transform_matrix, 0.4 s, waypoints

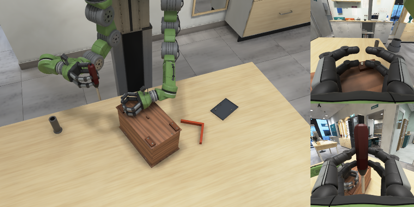R 479 -325 1194, 71 70 7, 71 -71 -3, 23, tips 19 -20 145, 18 19 145, -18 19 145, -18 -20 145. L 502 -225 980, 0 -99 -11, -100 0 -1, 12, tips 18 14 131, 18 -14 130, -18 -14 131, -18 14 131. Base. Camera 1341 -361 1988, -61 23 -76, 34 94 0
right matrix: -0.032 0.707 0.707 0.479 -0.073 -0.707 0.704 -0.325 0.997 -0.029 0.074 1.194; gripper: 0.023; thumb: 0.019 -0.020 0.145; index: 0.018 0.019 0.145; middle: -0.018 0.019 0.145; ring: -0.018 -0.020 0.145
left matrix: -0.009 -1.000 0.000 0.502 -0.111 0.001 -0.994 -0.225 0.994 -0.009 -0.111 0.980; gripper: 0.012; thumb: 0.018 0.014 0.131; index: 0.018 -0.014 0.130; middle: -0.018 -0.014 0.131; ring: -0.018 0.014 0.131
base: 0.000 0.000 0.000

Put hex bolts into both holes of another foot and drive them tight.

right matrix: -0.032 0.707 0.707 0.479 -0.072 -0.707 0.703 -0.325 0.997 -0.028 0.074 1.196; gripper: 0.008; thumb: 0.019 0.002 0.135; index: 0.017 -0.015 0.127; middle: -0.019 -0.015 0.127; ring: -0.019 0.014 0.127
left matrix: -0.009 -1.000 0.000 0.503 -0.109 0.001 -0.994 -0.225 0.994 -0.009 -0.109 0.981; index: 0.018 -0.013 0.130
